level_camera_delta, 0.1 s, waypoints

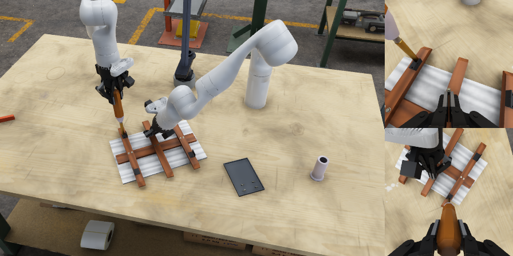R -265 792 940, 0 100 0, -59 0 -81, 30. L -148 960 927, -42 82 39, 72 4 69, 2. Camera 1014, 0 71 70, 100 0 0

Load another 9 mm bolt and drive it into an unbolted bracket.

R498503500499500500470 L500501500500499500498
